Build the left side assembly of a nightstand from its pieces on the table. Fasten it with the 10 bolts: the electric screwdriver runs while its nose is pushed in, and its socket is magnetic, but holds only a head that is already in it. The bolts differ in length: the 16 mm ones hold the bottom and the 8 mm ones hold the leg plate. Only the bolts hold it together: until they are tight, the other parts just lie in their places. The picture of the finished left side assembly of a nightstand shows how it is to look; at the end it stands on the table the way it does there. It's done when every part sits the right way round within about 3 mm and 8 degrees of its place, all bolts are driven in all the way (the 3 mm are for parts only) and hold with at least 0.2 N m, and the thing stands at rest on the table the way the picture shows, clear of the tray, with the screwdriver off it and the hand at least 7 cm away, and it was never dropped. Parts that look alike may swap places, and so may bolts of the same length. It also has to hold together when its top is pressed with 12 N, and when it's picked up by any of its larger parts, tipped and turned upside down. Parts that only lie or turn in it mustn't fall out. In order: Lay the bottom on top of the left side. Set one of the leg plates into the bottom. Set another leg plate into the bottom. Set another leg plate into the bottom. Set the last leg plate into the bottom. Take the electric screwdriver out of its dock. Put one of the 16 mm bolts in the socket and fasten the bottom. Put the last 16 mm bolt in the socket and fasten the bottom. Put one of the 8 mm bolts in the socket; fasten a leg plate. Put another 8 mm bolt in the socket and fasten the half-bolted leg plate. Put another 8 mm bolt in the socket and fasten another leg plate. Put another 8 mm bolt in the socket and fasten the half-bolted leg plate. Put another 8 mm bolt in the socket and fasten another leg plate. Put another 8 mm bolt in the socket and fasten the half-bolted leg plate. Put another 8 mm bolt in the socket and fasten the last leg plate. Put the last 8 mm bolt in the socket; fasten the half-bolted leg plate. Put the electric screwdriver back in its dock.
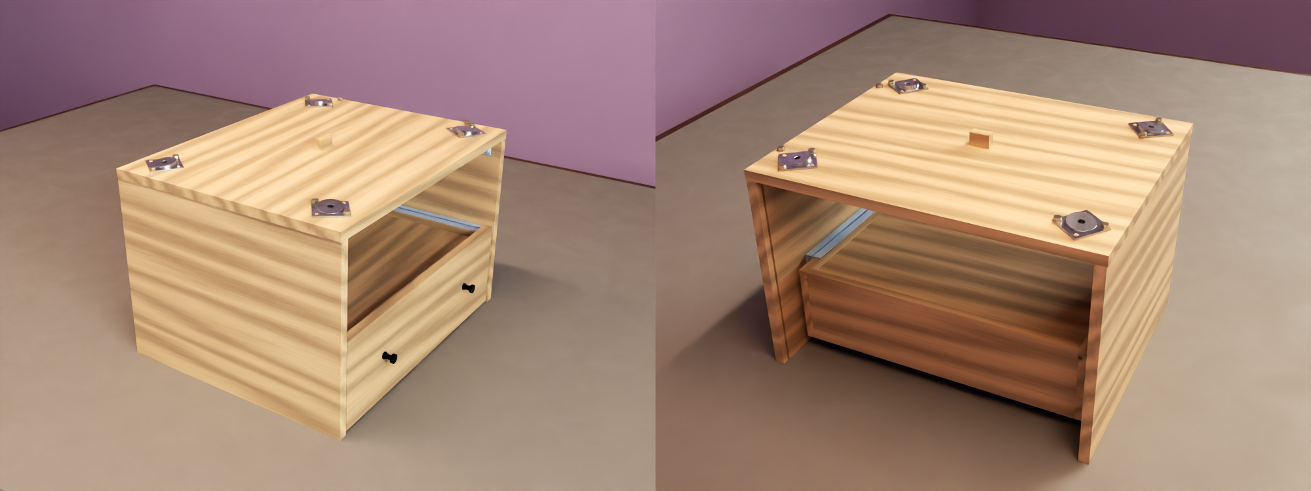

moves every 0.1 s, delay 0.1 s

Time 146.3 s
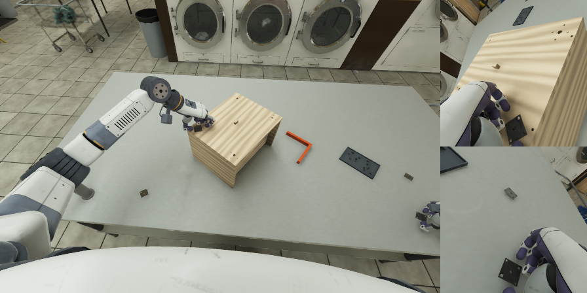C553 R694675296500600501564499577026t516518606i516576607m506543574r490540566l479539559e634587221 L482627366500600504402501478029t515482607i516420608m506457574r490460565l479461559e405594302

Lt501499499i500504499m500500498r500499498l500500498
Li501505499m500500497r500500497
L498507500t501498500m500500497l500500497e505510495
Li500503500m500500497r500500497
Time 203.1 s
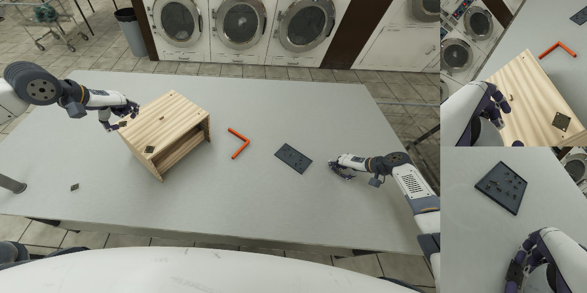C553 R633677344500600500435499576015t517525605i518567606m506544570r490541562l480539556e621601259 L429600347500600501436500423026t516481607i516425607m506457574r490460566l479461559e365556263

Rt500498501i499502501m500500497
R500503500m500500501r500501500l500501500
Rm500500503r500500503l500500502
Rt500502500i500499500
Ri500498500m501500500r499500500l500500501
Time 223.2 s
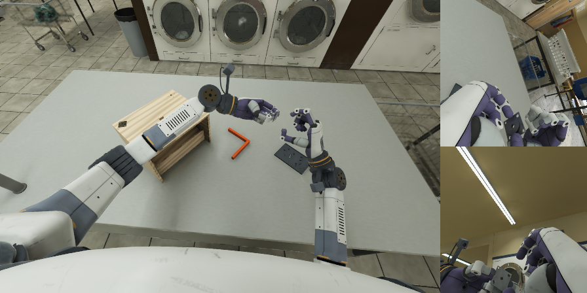C553 R553597346423501564524408530027t516518606i516576608m506544574r490540566l479539560e569633232 L545597352577507437444461427013t517472606i517434607m506456567r490458559l478460554e434600309

R519499493490499488500 L460505527510498515500e475476510
R517499496488500486500 L459506527511498516500
R516499496488500485500 L459507526511498516500
R515499496488500484500e560472490 L459507527511498516500
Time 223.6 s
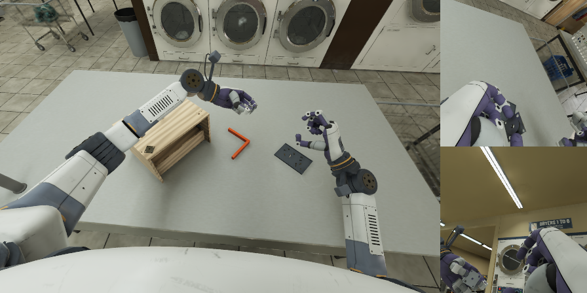C553 R562597342424521561509410543027t516518606i516576608m506544574r490540566l479539560e587628226 L529601363575531441454461421013t517472606i517434607m506456567r490458559l478460554e424591312

R516498496488499485500 L460507526510498516500
R515499497488499485500 L460507526510498516500
R515499497488500485500 L459507527511498516500
R515499497489500485500e552449499 L460508526511498516500e487481503
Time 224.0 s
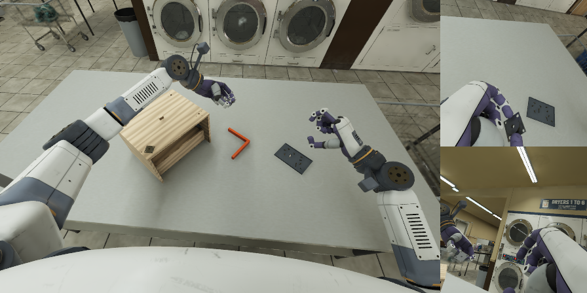C553 R568597340430544556492417556027t516518606i516576608m506544574r490540566l479539560e611614223 L514604373568552449464463414013t517472606i517434607m506456567r490458559l478460554e417583314

R515498496489499485500 L460507526510498516500
R515498497488499485500 L460506526511498516500
R514499498488500485500 L461507525511498516500
R514500498488500485500 L461508525511498516500
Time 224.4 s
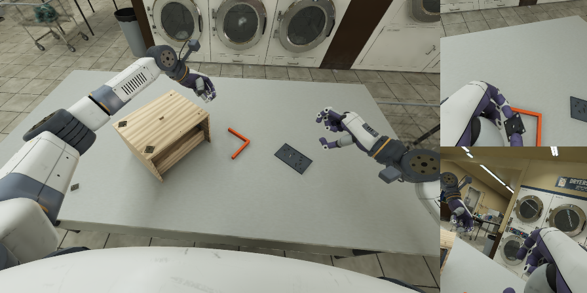C553 R575598338444570545473434570027t516518606i516576608m506544574r490540566l479539560e631592223 L494608385553576462475471408013t517472606i517434607m506456567r490458559l478460554e413576316

R514500497488500485500 L460507526511498515500
R514500497488499485500 L461508526510498515500
R513500497488499485500 L460508526511498516500e495489501
R513500497488499485500 L461509525511498516500
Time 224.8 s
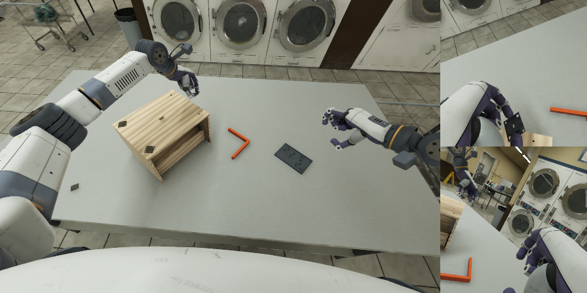C553 R582599337461587531460454579027t516518606i516576608m506544574r490540566l479539560e642568228 L476612397535591476483481403013t517472606i517434607m506456567r490458559l478460554e410572316

R515501497488499485500 L460509525511498516500
R515501498488500485500 L462509525510498516500
R514501498489500485500 L464510524510498515500
R513501498489499486500 L470511521509498513500
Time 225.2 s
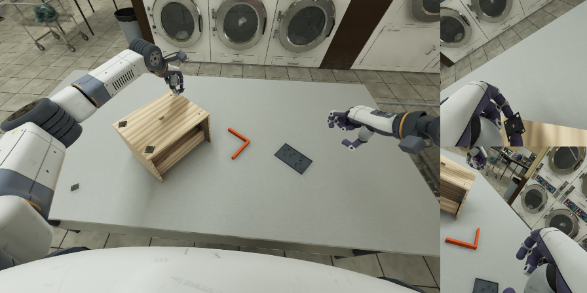C553 R588599335480597514452478585027t516518606i516576608m506544574r490540566l479539560e644560233 L459616408513599491489492401013t517472606i517434607m506456567r490458559l478460554e409569316

R511501498490499488500 L475514516507498510500
R507500499493500491500 L485516510505499506500
R504500499496500494500 L492517505503500503500
R502500499 L497516502501500502500
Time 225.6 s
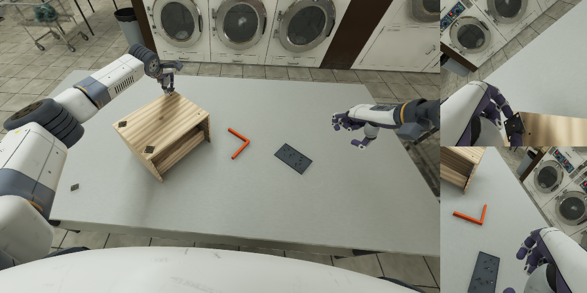C553 R593600334496600502450496586027t516518606i516576608m506544574r490540566l479539560e642567240 L448620415499600500492500400013t517472606i517434607m506456567r490458559l478460554e410570316

L498512501
hold
L500501500
hold
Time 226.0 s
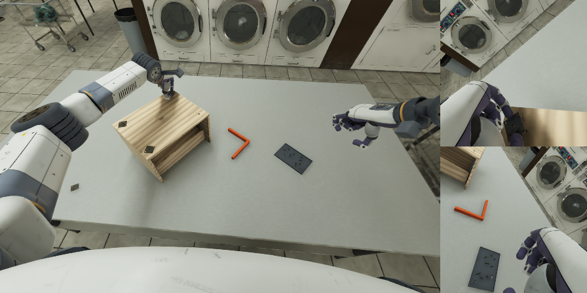C553 R594600333500600500450500586027t516518606i516576608m506544574r490540566l479539560e642567241 L447626416497600501492501400013t517472606i517434607m506456567r490458559l478460554e411572316

hold
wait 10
Li500501499
hold
hold
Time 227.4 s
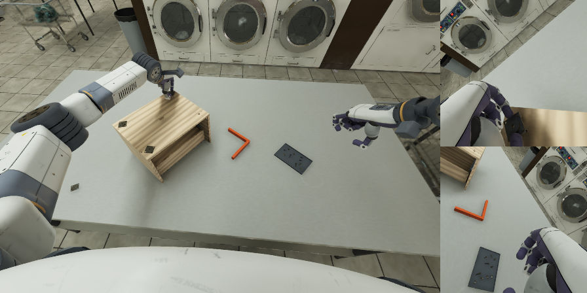C553 R594600333500600500450500586027t516518606i516576608m506544574r490540566l479539560e642567241 L447626416497600501492501400013t517472606i517434607m506456567r490458559l478460554e411572316

Lt500497499i500503500
hold
Lt501497499
hold
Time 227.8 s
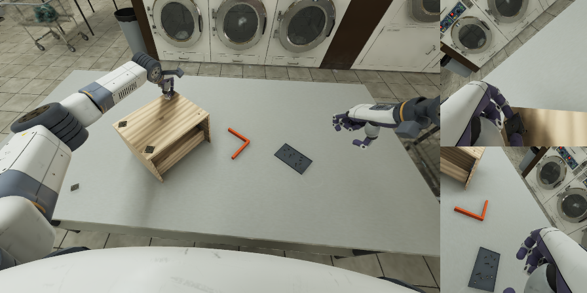C553 R594600333500600500450500586027t516518606i516576608m506544574r490540566l479539560e642567241 L447626416497600501492501400013t517472606i517434608m506456567r490458559l478460554e411572316

hold
hold
Lt500497499
hold
hold
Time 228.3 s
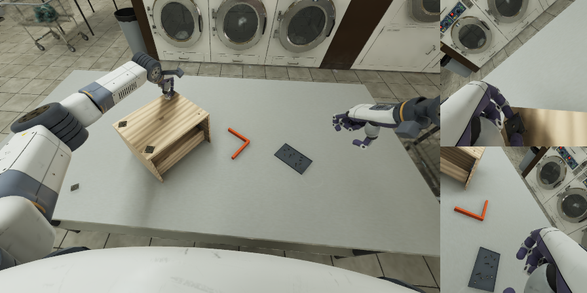C553 R594600333500600500450500586027t516518606i516576608m506544574r490540566l479539560e642567241 L447626416497600501492501400013t517472606i517434608m506456567r490458559l478460554e411572316

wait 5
L500501500
L500502500501499500500
L500503501
L499503501
